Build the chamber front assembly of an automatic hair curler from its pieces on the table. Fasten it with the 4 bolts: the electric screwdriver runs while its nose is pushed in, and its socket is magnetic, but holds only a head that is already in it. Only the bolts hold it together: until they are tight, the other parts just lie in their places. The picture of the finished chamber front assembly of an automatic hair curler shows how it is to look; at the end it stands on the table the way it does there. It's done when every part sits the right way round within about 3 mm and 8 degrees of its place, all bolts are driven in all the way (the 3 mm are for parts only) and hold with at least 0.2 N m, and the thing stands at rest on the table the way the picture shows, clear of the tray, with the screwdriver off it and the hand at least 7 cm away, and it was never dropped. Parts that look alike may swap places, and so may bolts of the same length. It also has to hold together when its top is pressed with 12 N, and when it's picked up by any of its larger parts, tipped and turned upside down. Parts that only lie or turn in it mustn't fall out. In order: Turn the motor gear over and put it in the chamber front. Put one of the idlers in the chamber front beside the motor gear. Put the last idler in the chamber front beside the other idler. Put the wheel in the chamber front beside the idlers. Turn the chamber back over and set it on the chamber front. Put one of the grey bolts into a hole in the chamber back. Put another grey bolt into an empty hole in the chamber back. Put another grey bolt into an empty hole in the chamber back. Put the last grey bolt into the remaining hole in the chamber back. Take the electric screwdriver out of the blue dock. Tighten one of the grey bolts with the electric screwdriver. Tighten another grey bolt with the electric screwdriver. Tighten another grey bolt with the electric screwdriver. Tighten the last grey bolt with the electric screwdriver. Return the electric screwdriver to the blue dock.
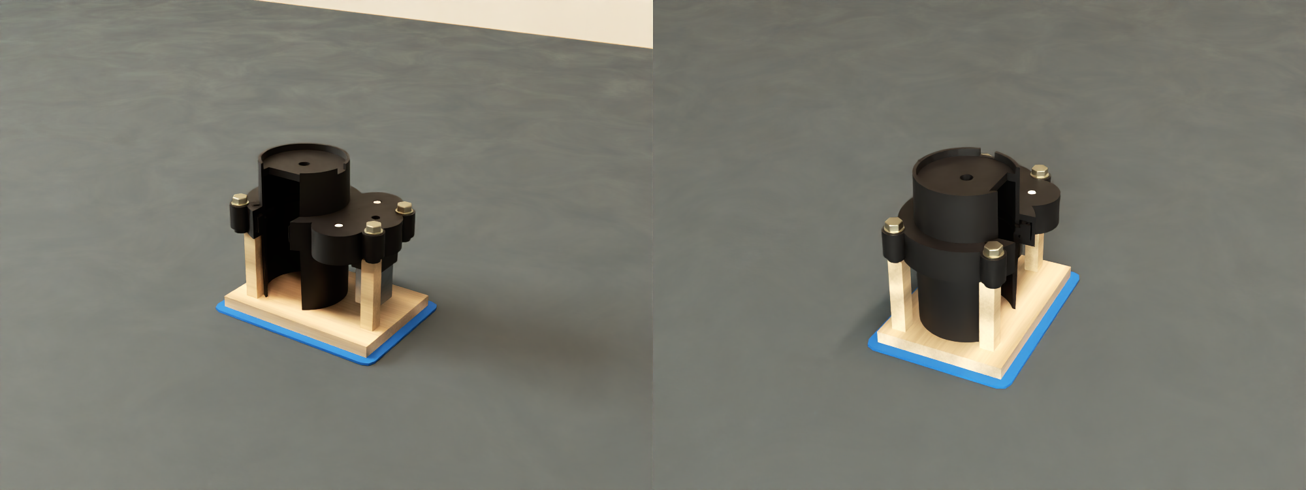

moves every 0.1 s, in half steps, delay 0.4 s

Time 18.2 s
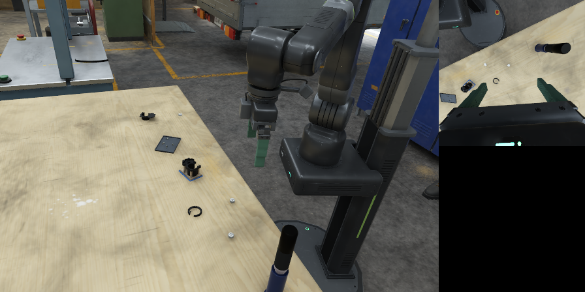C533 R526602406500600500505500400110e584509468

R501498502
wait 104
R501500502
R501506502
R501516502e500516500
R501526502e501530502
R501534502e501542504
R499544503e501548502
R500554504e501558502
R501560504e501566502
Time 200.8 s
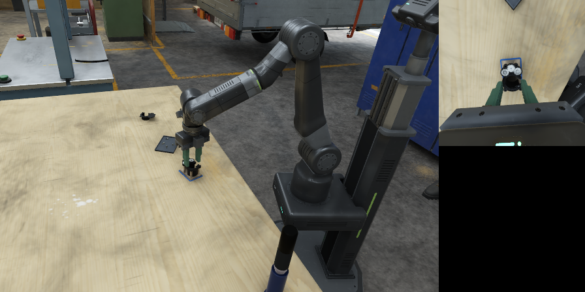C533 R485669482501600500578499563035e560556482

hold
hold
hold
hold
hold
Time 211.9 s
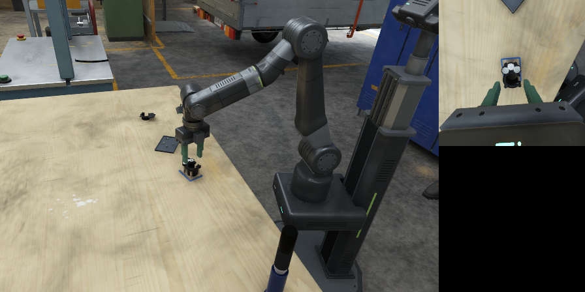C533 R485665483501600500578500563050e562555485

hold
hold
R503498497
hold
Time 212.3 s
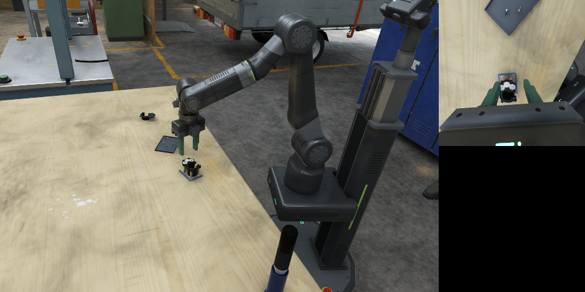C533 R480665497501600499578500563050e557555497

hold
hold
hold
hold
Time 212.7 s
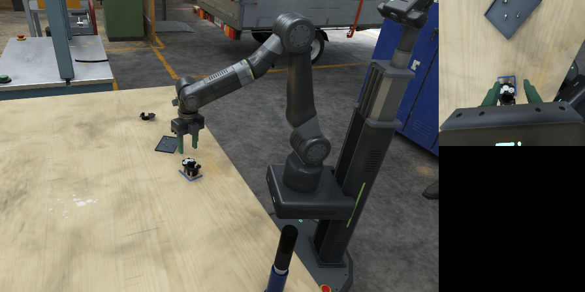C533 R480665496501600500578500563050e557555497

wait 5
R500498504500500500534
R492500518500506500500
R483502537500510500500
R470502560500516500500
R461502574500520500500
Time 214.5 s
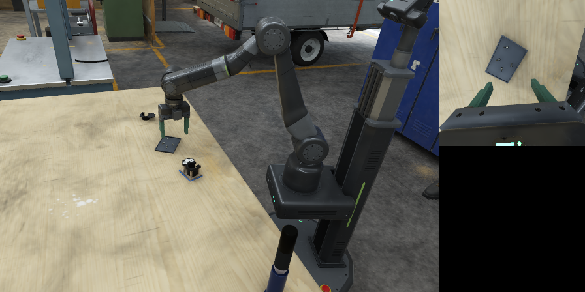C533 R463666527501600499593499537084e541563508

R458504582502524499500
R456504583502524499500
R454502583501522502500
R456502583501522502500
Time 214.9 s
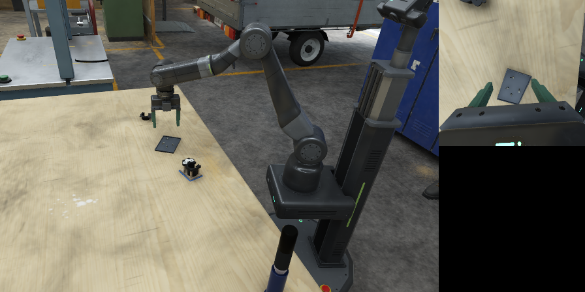C533 R452667546500600499598500520084e531569516

R458504577501522502500
R463504569501520502500
R472502554500514500500
R481502538502510499500
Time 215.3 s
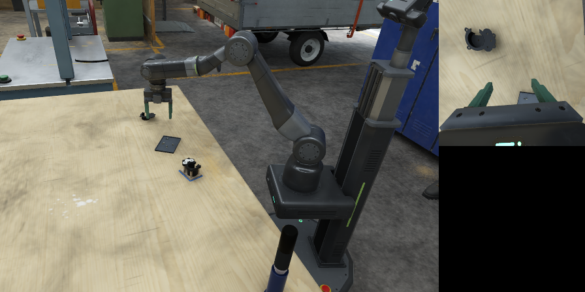C533 R442668565501600499600499502084e521580526

R490500519
R497496503501502502500
hold
hold
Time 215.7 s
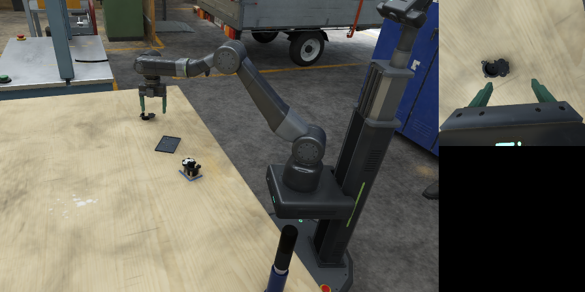C533 R435669577501600499600499490084e514590533

hold
hold
hold
hold
hold
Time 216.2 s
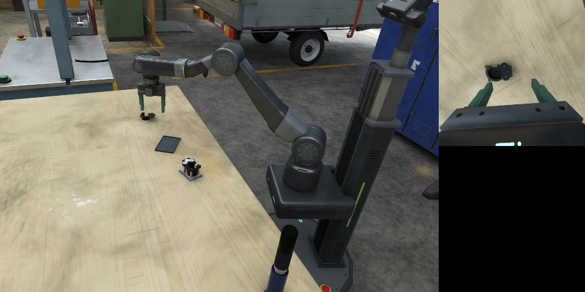C533 R434669578500600500599500489084e513590533

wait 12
R501500502504500500500
R491502510523500497500
R483504518541498494500
R476506521553498493500
R475506523559498496500
R481510516546498496500
R487516512532498498500
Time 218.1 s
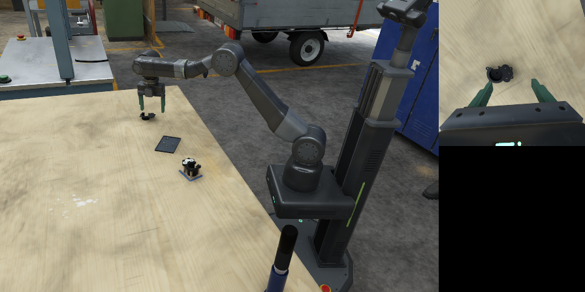C533 R433669580502599511599499490084e511591530

R492518507519498499500
R497518503511500500500
R501518502506500500500
R500520500504500500500
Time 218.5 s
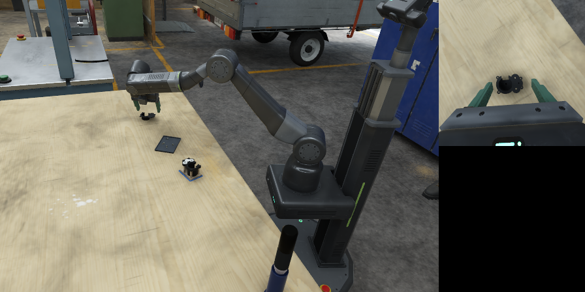C533 R428672584505589545600499491084e507595524

R501520497
R501516497
R502508499
hold
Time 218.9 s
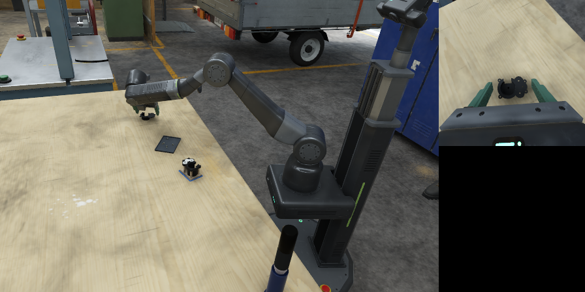C533 R427677585505585552600499491084e505597524

hold
hold
hold
hold
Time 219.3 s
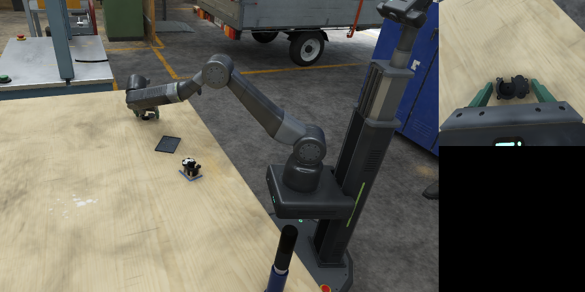C533 R427680585505585553600500491084e505598524

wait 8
R502498499500500500460
R502498499500500500460
R502498499500500500460
hold
R502498499500500500460
R502498499500500500490
R501498497500500500490
R501496497500500500490
hold
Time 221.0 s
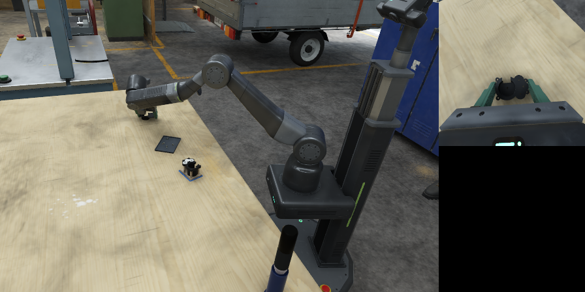C533 R427680585505585553600500491068e505598524

R502498499
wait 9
R503492497
R504480490498506501500
R508472473492518501500
R514474445484536504500
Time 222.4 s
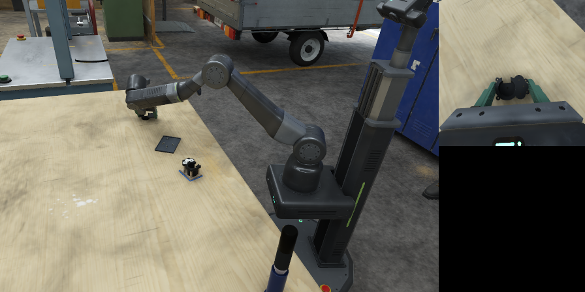C533 R427680585505585552600499491068e505598524

R520482421479552506500
R524488404476562510500
R525492397475566512500
R523492398476566516500
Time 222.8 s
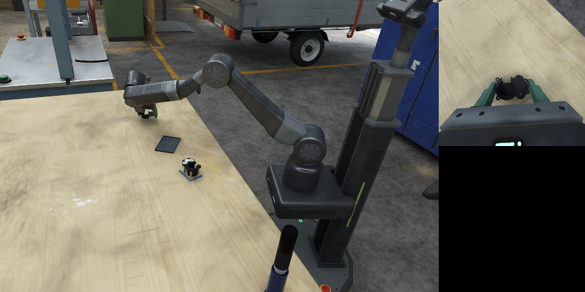C533 R429676579511588546597500476068e505597522

R522492399477566518500
R521492397479566522500
R522492399482568525500
R518492400487568527500
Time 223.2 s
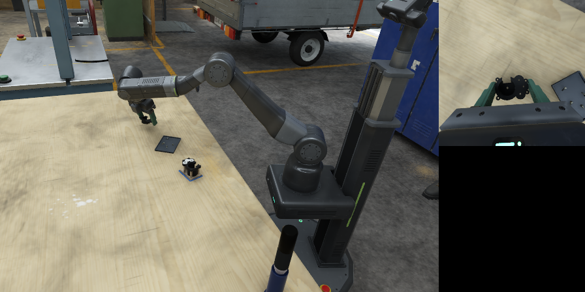C533 R433674557518596522575501434068e507592517

R515492403490566528500
R516494405494566528500
R517494409499566529500
R515494410501566530500
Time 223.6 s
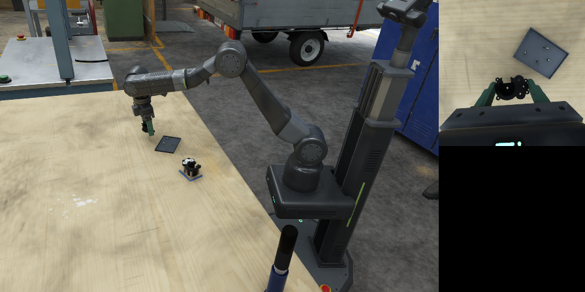C533 R437672535506600503532501405068e517580511

R514494412505566528500
R515496414508568525500
R516498416510568524500
R515500420513568521500
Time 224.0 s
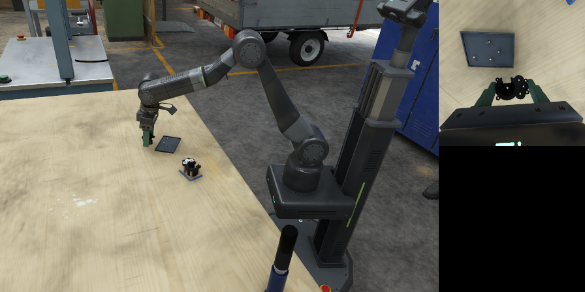C533 R440671514485599504481501402068e530569501

R513504426516568517500
R513508426517570515500
R512510428516566513500
R513512441515556509500
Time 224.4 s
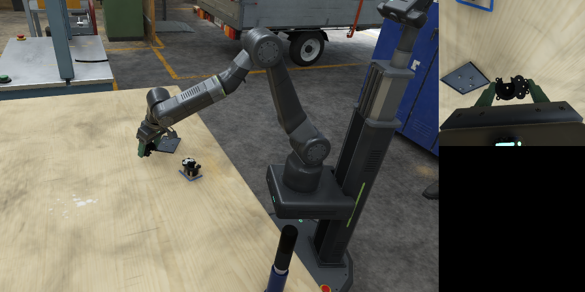C533 R444671496475594523435501424068e536567489

R511516457511542506500
R509518475508526503500
R506518489503514501500
hold
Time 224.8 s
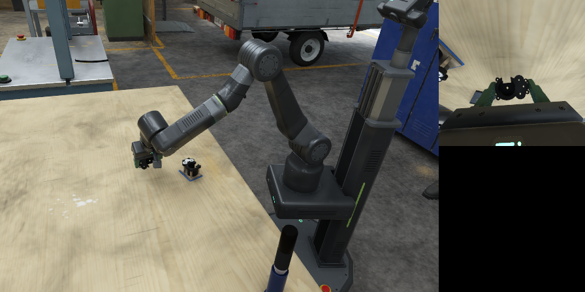C533 R446673480483587546407501463068e531574475

hold
R501498502500500500500
hold
hold
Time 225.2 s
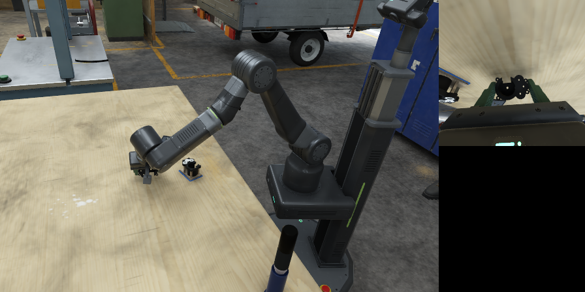C533 R447677477488585551403500476068e528578470

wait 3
R500500500
R500504500
R500506500
R501504502
R501502502
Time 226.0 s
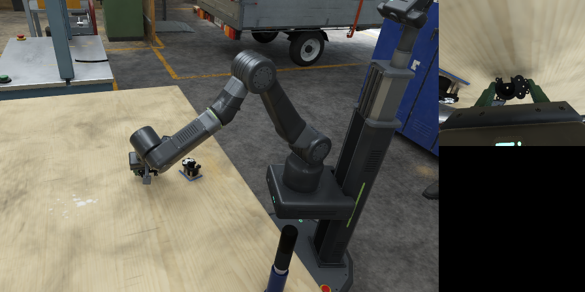C533 R447677477488585551403500476068e528578470

R501502502
hold
R503502501
R503502501
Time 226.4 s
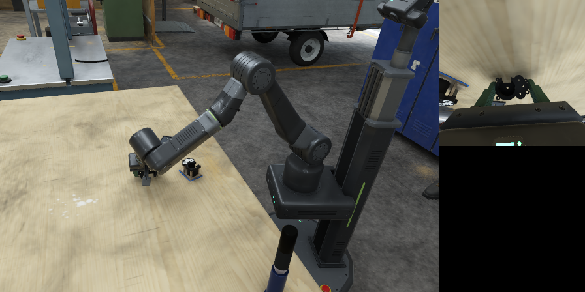C533 R447678476488585551403501476068e527579470

R503502501
R501502502
R501504502
R501498502
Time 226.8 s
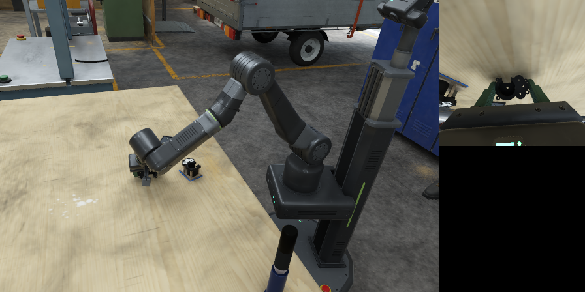C533 R447679476488585551403501476068e527579470

hold
hold
hold
hold
hold
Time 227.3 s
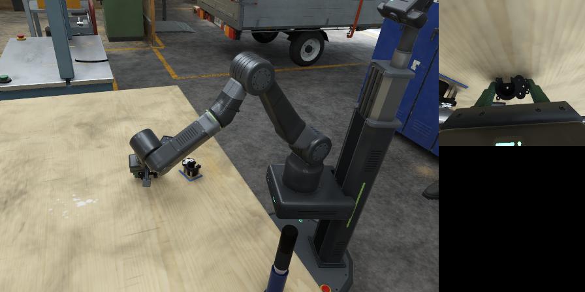C533 R447679477488585551403501476068e527579470

hold
hold
hold
hold
R503498501500500500532
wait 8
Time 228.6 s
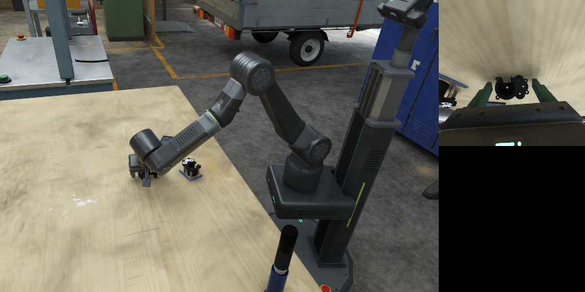C533 R447679476488585551403501476100e527579470

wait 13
R501500502496500500500
R503500501479500496500
R503498503461500490500
R504498505450500488500
R504498505445500488500
R506496504443500486500
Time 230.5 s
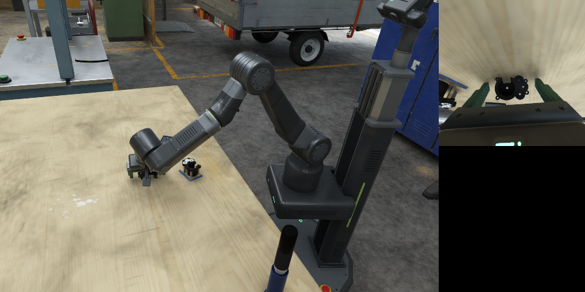C533 R447680476489589545403500476100e528578472

R507496506443500486500
R504496505443500486500
R506496504445500486500
R508496503444500484500
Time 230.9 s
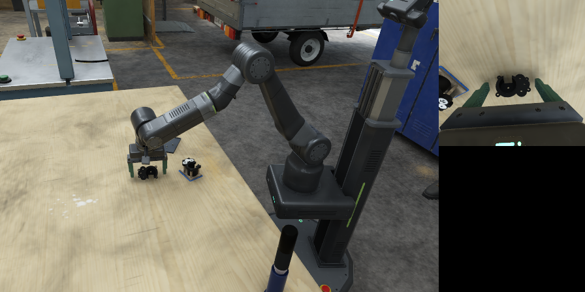C533 R448680477499600506403500476100e528574483

R507496501442500485500
R505498502443500486500
R504498500445500486500
R504500499444500484500
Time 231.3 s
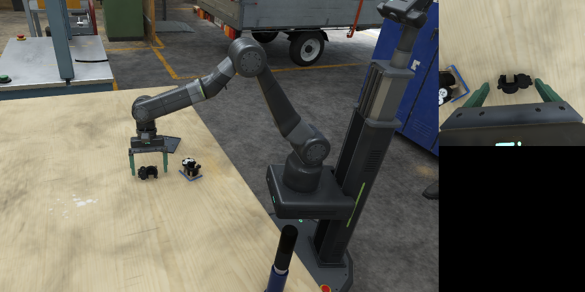C533 R449679478509593464403500476100e523575495

R504502499445500486500
R502502499454500488500
R502500499467498492500
R504500500483498496500
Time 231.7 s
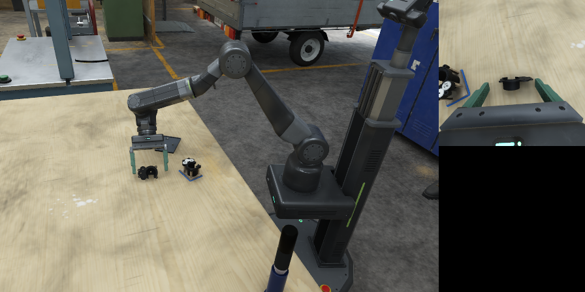C533 R449678478518568429403500476100e514583506

hold
hold
hold
hold
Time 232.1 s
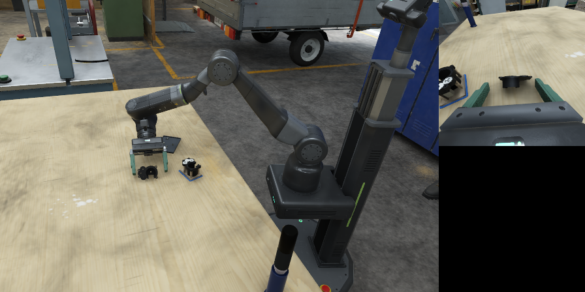C533 R449679478522547414403500475100e508591513

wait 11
R502498499500500500460
R502498499500500500460
R500500500500500500460
R500500500500500500460
R502498499500500500460
R502498499500500500460
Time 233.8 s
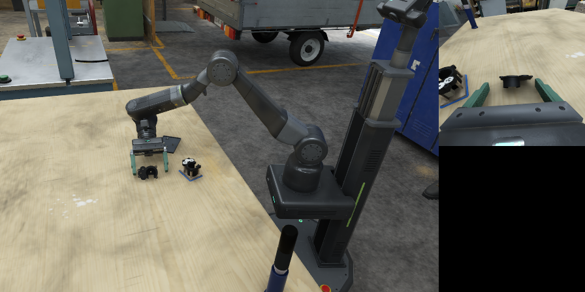C533 R449679478522547414403500475100e508591513

R502498499500500500460
R502498499500500500460
R502498499500500500463
hold
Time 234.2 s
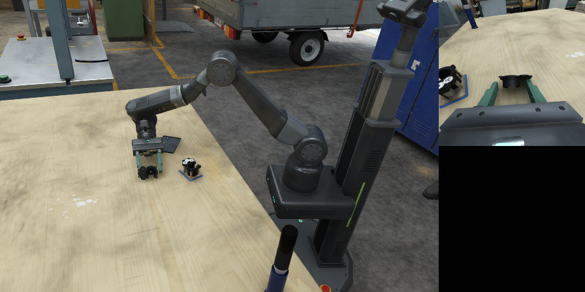C533 R449679478522547414403500475060e508591513

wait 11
R502498499501500502500
R502488499510500503500
R503480501524500505500
R503484501541500510500
R501492502555500514500
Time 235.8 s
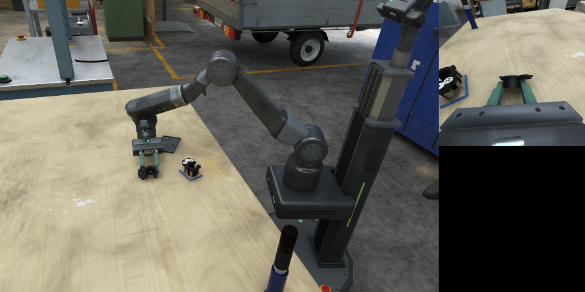C533 R449679477522547414403500475036e508591513

R501496502561500516500
R501496502562500516500
R501498502562500516500
R501498502562500516500
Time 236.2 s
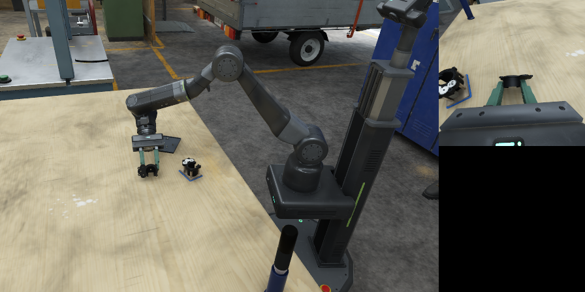C533 R449676478519566427403501475036e516582506

R501498502564500515500
R501496502564500515500
R503498501562500516500
R503498501563500518500
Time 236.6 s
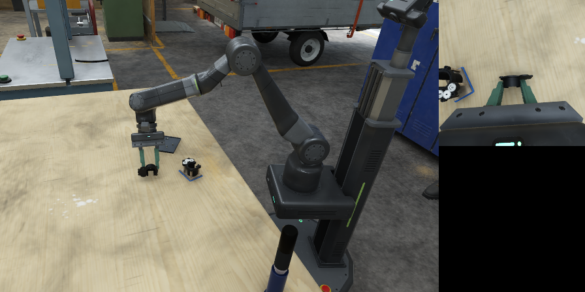C533 R449676478509593465403501475036e526573494

R502502499563500518500
R502504499562500516500
R502504499562500516500
R500504500561500516500
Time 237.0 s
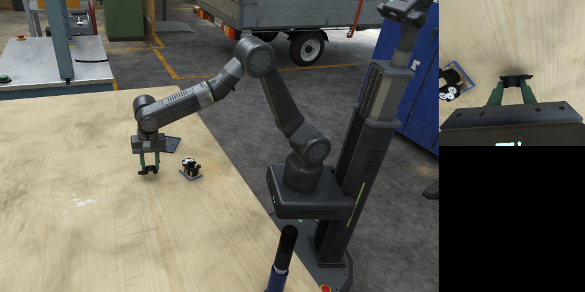C533 R449675479498599512403501476036e531572481

R500504500553500513500
R500502500541500510500
R503500501522500506500
hold
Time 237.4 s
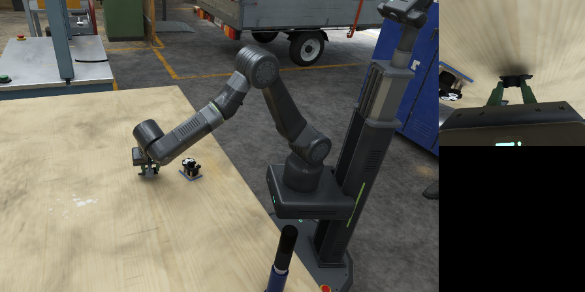C533 R449676478487582556403500476036e529579468

hold
hold
R501500502
hold
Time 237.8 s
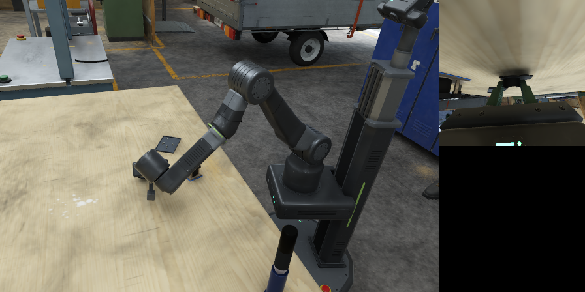C533 R449676478482564574403500476036e526583463

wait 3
R501502504502500499500
R501504504
R501504504
R503502503
R503502501
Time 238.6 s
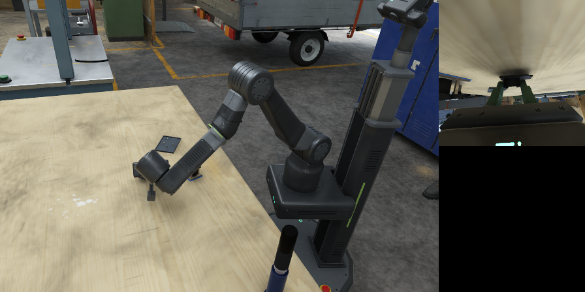C533 R449677478482564574403500476036e526584463

R502502499
hold
R501502502
R501504502
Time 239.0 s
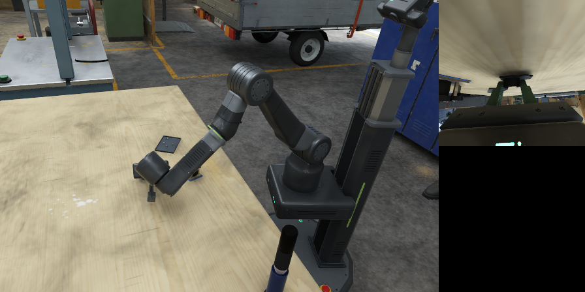C533 R449678479482564575403501476036e526584463

R501506502
hold
R501498502
hold
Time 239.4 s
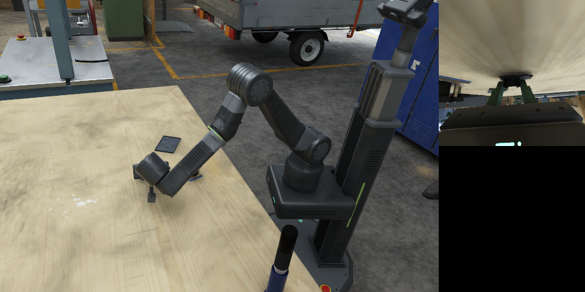C533 R449678478482563575403501476036e525585463

hold
hold
hold
hold
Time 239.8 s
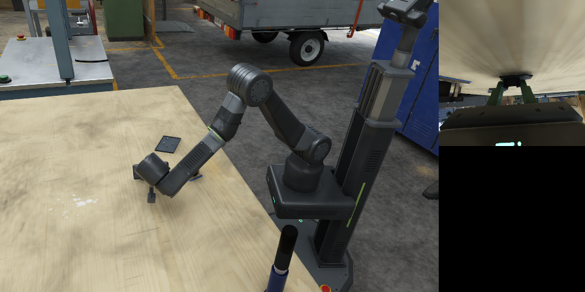C533 R449678478482564575403501476036e525584463

hold
hold
hold
hold
R503500501500500500515
R503500501500500500514
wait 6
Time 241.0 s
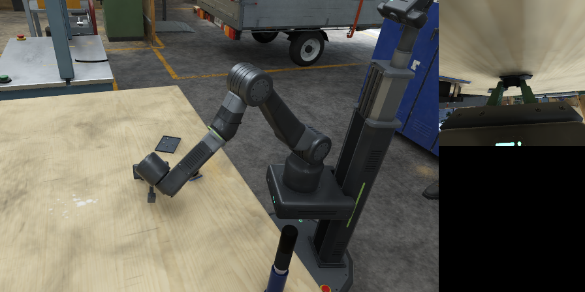C533 R449678478482564575403501476050e525584463

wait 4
R501498502498500501500
R501498502486500497500
R503498501471500492500
R504500499459500490500
R504502499452500487500
R502500499447500487500
R501498497448500489500
